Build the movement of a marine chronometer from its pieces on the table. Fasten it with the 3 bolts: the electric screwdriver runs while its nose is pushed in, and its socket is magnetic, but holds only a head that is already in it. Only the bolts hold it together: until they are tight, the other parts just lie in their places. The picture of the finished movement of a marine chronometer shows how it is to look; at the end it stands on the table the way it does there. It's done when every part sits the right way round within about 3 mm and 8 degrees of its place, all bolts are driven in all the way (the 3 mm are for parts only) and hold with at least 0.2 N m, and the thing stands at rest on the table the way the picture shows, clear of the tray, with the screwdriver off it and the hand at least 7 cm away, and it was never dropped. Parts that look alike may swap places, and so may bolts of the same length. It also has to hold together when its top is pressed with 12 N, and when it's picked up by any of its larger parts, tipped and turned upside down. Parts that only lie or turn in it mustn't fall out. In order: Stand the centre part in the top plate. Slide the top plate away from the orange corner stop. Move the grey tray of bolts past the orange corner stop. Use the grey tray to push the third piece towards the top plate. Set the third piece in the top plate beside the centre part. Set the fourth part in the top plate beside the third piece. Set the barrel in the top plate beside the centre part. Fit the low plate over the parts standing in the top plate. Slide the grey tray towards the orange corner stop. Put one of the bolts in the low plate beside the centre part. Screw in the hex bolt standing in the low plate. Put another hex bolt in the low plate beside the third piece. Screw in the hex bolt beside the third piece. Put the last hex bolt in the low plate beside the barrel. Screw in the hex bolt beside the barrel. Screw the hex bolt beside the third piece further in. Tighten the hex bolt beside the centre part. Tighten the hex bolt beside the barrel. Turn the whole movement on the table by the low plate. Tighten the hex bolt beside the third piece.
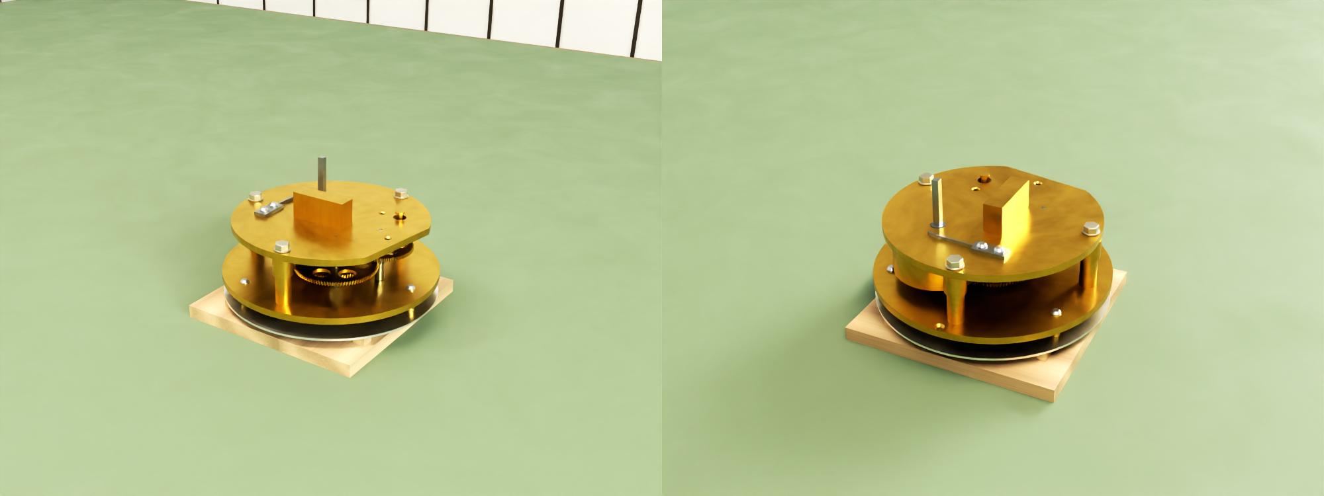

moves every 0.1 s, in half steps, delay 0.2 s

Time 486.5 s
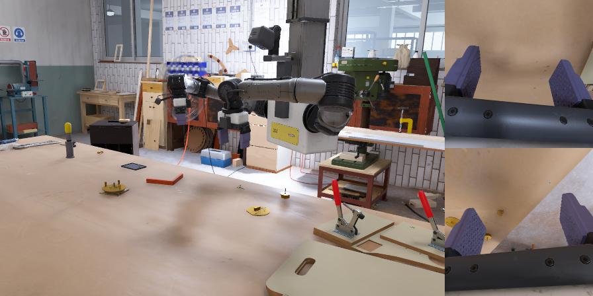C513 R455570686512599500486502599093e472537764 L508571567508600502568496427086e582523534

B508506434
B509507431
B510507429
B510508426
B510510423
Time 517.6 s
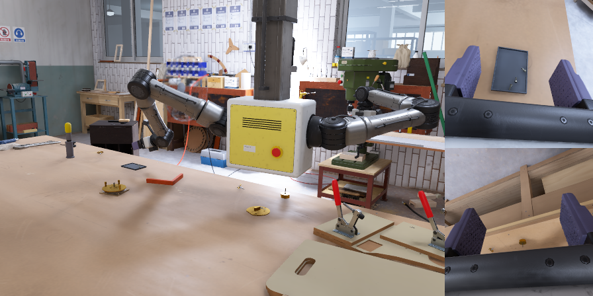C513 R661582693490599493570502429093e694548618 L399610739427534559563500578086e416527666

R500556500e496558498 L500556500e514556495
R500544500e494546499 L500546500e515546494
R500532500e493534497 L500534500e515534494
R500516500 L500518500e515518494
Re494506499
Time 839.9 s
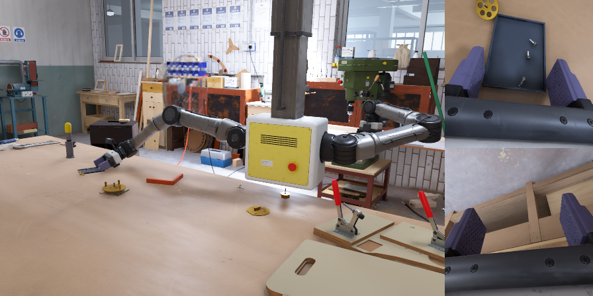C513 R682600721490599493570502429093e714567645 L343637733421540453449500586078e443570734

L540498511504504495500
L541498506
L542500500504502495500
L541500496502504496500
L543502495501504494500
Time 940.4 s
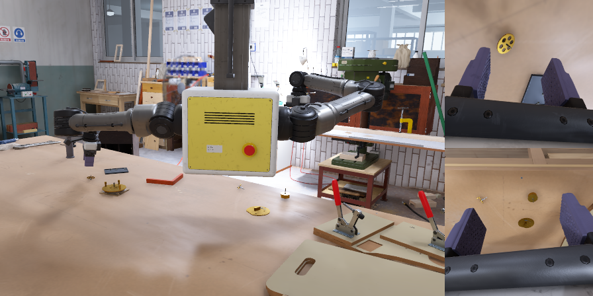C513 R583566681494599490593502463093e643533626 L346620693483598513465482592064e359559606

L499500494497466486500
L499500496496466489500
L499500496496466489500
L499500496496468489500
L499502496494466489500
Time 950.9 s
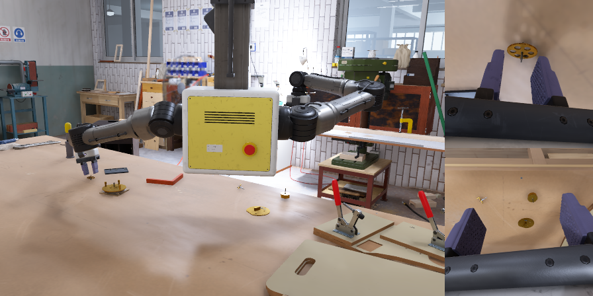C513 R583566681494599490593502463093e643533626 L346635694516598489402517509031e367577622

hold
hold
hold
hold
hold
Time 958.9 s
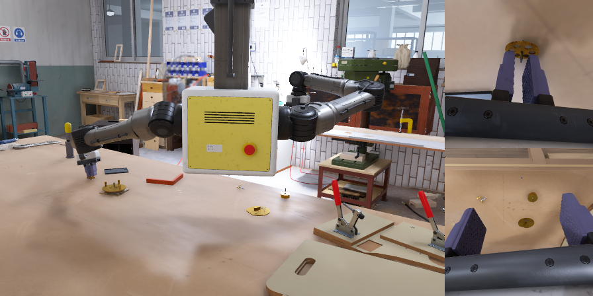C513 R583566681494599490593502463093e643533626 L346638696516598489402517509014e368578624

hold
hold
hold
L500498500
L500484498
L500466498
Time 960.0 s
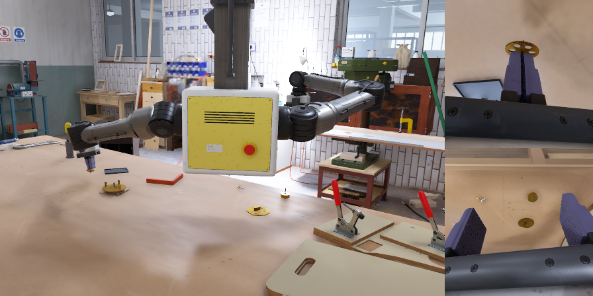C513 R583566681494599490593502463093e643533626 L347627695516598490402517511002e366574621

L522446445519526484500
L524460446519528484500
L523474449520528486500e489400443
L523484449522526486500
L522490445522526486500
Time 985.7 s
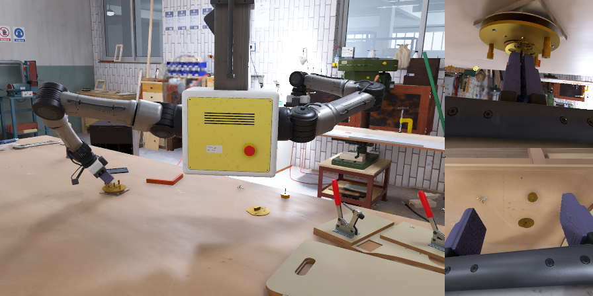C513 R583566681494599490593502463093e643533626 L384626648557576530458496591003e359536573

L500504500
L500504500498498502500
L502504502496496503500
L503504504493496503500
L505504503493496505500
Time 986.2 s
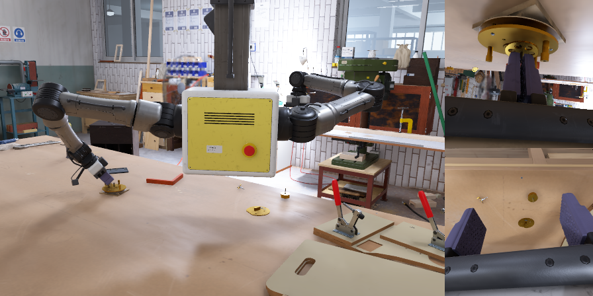C513 R582566681494599490593502463093e643533626 L384627648557577530458496591003e358536574

L504504501493498505500
L504502499493500505500
L504502499
hold
hold
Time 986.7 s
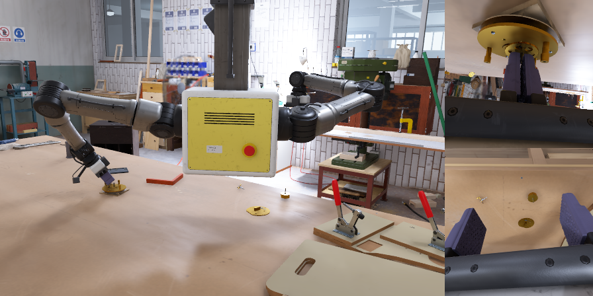C513 R583566681494599490593502463093e643533626 L384628649552581526456500590003e358535576

hold
hold
hold
hold
hold
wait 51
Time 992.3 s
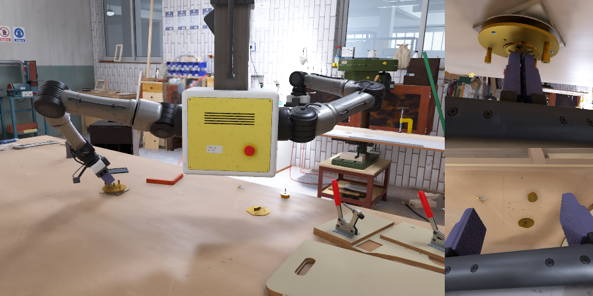C513 R583566681494599490593502463093e643533626 L384628649552581526456500590003e358535576

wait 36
L500498502
hold
L500500500
L500502500
L500504500500498500500
L500504500500496498500
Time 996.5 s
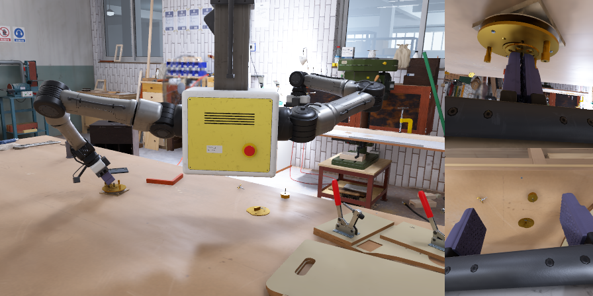C513 R583566681494599490593502463093e643533626 L384628649552581526456500590003e358535576

L498502500501494494500
L498500500502494491500
L498500500502492491500
L498500500501492494500
L498500500501492494500
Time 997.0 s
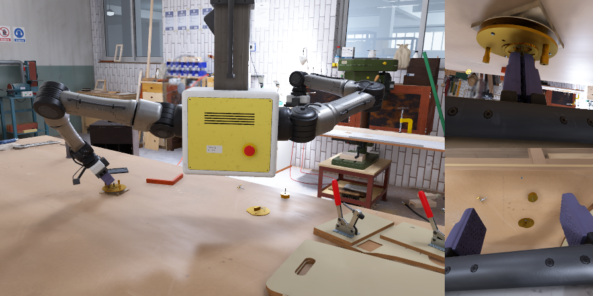C513 R583566681494599490593502463093e643533626 L384628649554579528453501588003e358536576

L500500500499494494500
L502502502496496501500
L502502502494500503500
L502502502496500503500
hold
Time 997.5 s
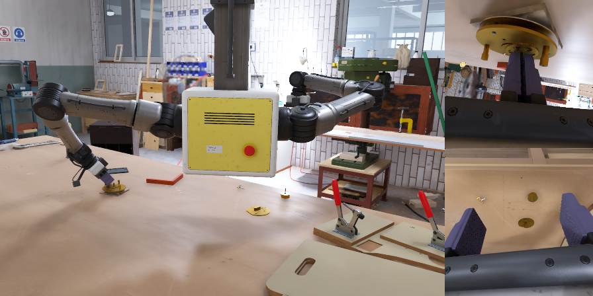C513 R582566681494599490593502463093e643533626 L383628649555577531447504585003e358536575

hold
hold
hold
hold
hold
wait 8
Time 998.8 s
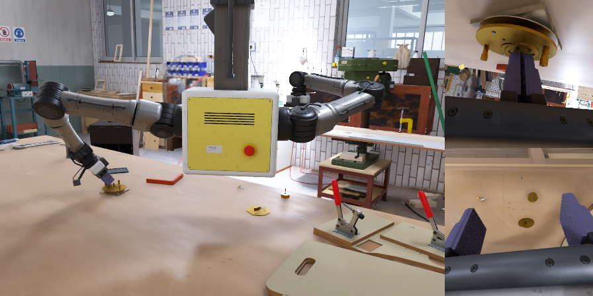C513 R582566681494599490593502463093e643533626 L383628649554578530447504585003e358536576

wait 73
L502500500500500500514
L502502500500500500511
hold
hold
hold
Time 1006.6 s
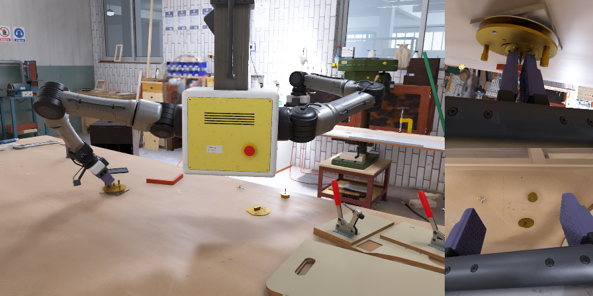C513 R583566681494599490593502463093e643533626 L384629649554578530447504585011e358536576

hold
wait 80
L500496500
L500486500
L500476500
L500470500
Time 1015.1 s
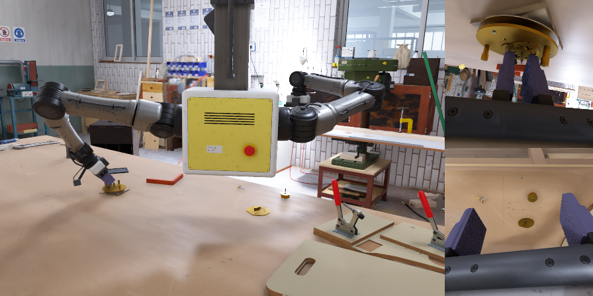C513 R583566681494599490593502463093e643533626 L384628649554578530447504585014e358536576

L500468498
L500468498
L502472500
L502482500
L500494500
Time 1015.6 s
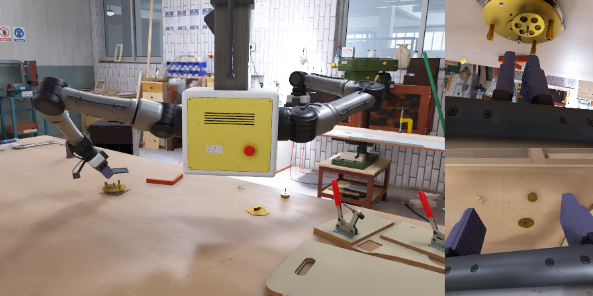C513 R583566681494599490593502463093e643533626 L384621649554579530447504585014e360532572

hold
hold
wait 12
R500498500 L500496500
R500488500e500486500 L500486500e500484502
R500470500e500468500 L500472500e499468504
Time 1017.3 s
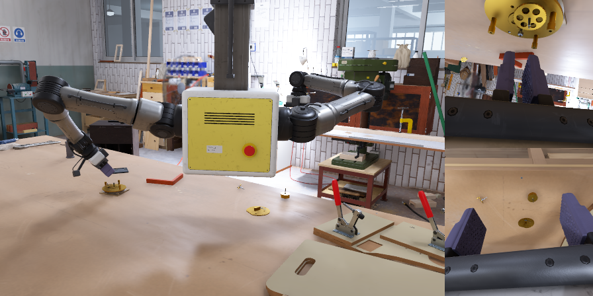C513 R583566681494599490593502463093e643533626 L384619649554578530447504585014e360531571

R500456500e500454500 L500456500e499454504
R500448500e500446500 L500448500e498446502
R500444500e500444500 L500444500e500444502
R500446500e500446502 L500448500e498448502
R500458500e502456502 L500456500e498456500
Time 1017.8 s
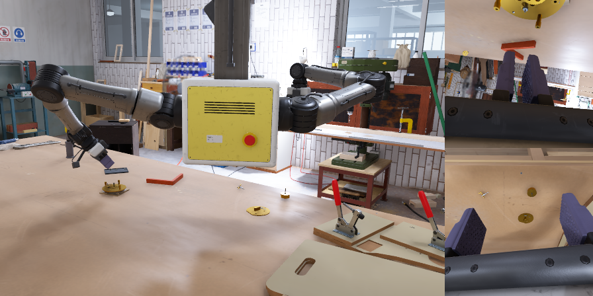C513 R583557681494599490593502463093e643524625 L384610649554578530447504585014e360521571

R500472500 L500472500
L500490500
hold
hold
hold
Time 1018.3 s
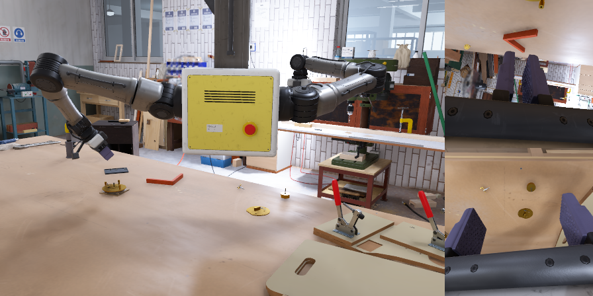C513 R583548681494599489593502463093e642516626 L384601649554578530447504585014e360513571

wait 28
L506500501500502500540
L525504501501504504540
L546510505502508508540
L571516509502514510540
L588520512503516514540
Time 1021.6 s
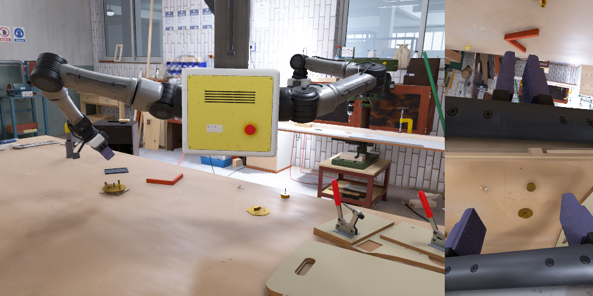C513 R583548681494599490593502463093e642515626 L385600649554579530448504585014e360512572

L598520514503516514536
L602522513503518514500
L602522511503518514500
L600520509501520514500
L598520510501520514500
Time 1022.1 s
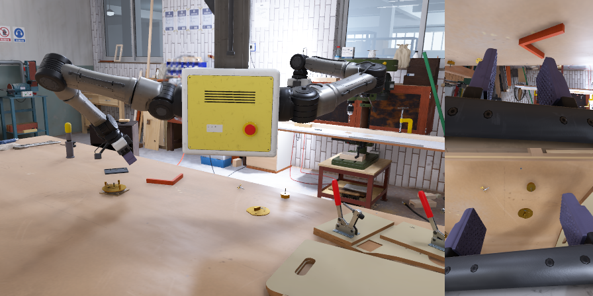C513 R583548681494599490593502463093e642515626 L409606652548584524461496592055e359513585

L596522514503518514500
L595524518502518512500
L596524520500518512500
L597524518500520512500
L599524516500520512500
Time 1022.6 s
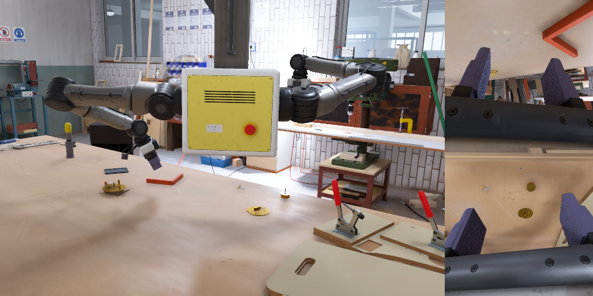C513 R583548681494599489593502463093e642515626 L436612655541589517479491597064e357536601

L600524513500520512500
L602526513500520512500
L600524513498520513500
L600522513498520513500
L598520514498522511500
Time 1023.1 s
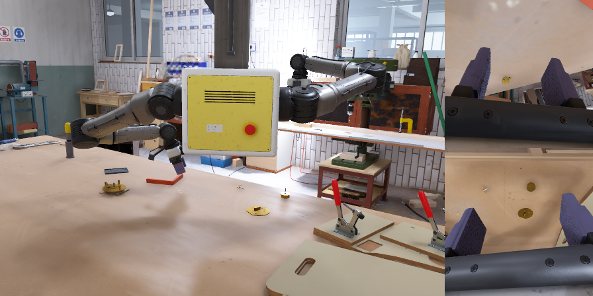C513 R583548681494599490593502463093e642515626 L460618659534593511496490599064e371574620

L596520514498522511500
L596518514498520511500
L596518512498520509500
L596518512496520509500
L588516512498518509500
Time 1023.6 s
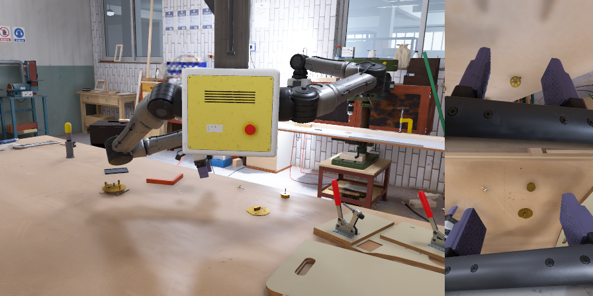C513 R583548681494599489593502463093e642515626 L489624663525597503517492598064e398593640

L571512509497516507500
L548510505499512504500
L521506502
hold
L498500500
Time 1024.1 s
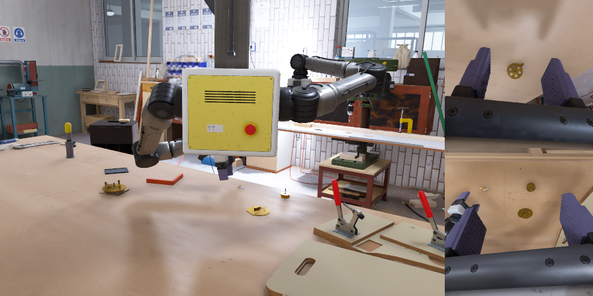C513 R583548681494599490593501463093e642515626 L509628665518598497532497595064e421598650

hold
hold
hold
hold
hold
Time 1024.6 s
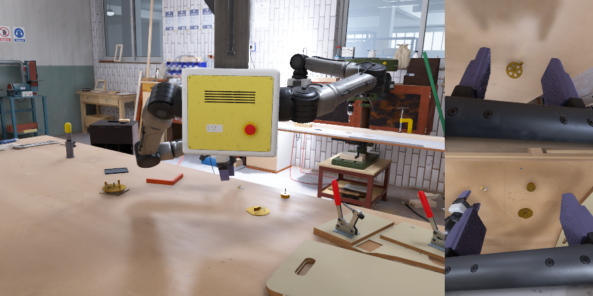C513 R583548681494599490593502463093e642515626 L510628665518598497533496594064e422598651

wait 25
E499500
E487507
E461521
E428539
E395557
E371570
E361575
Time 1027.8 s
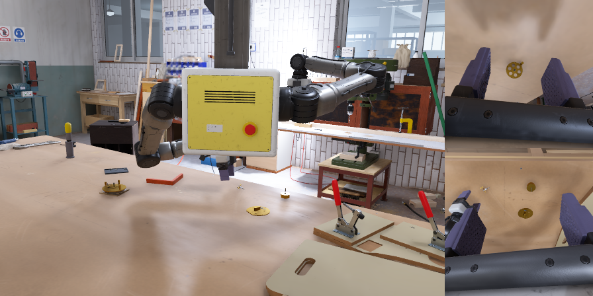C513 R583548681494599490593502463093e642515626 L510628665518598497533496594064e422598651

E366572
E385562
E417545
hold
hold
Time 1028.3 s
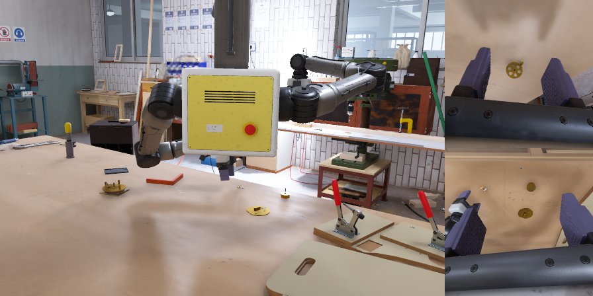C513 R583548681494599490593502463093e642515626 L510628665518598497533496594064e422598651

hold
hold
hold
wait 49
L504504500498500499476
L512516497
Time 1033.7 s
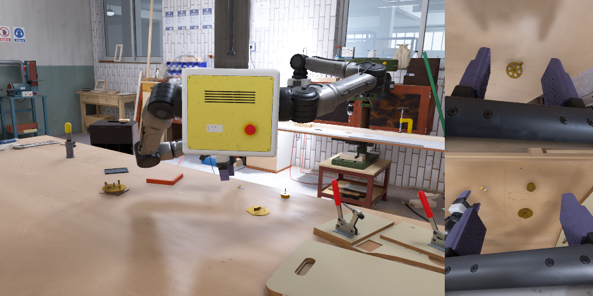C513 R583548681494599490593502463093e642515626 L510628665518598497533496594064e422598651

L523526492499500497500
L531534489500502496500
L530534491
L523528492
L518518495
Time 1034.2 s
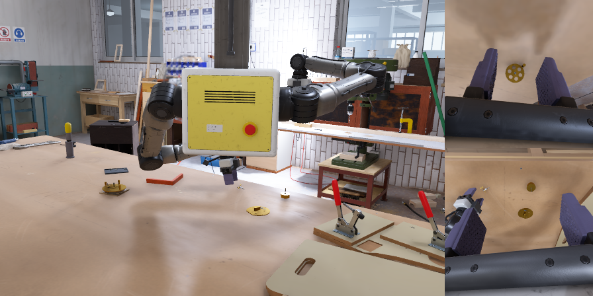C513 R583548681494599490593502463093e642515626 L515633664520598496534497594050e425601649

L515514496
L511510496
L506506496
hold
hold
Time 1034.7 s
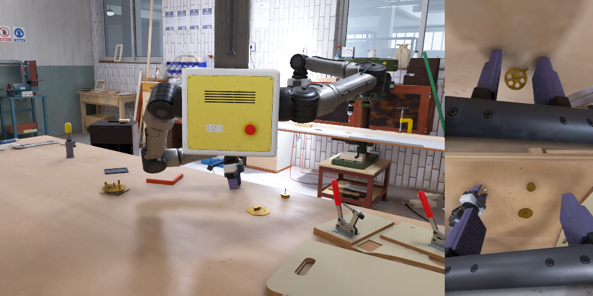C513 R583548681494599490593502463093e642515626 L520639662520598496534497594040e429603648

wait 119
L502498501
L502498501500500500495
hold
hold
L500500500500500500495
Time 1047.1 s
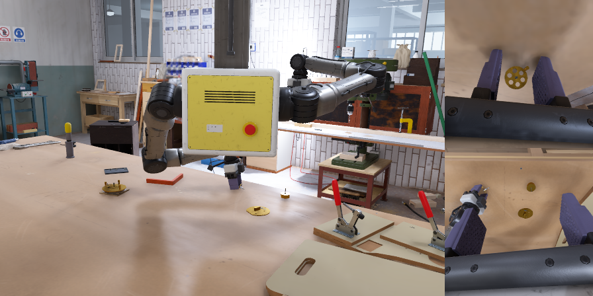C513 R583548681494599490593502463093e642515626 L520638662520598496534497594039e429603648

hold
L500500500500500500495
hold
hold
L500494500500500500495
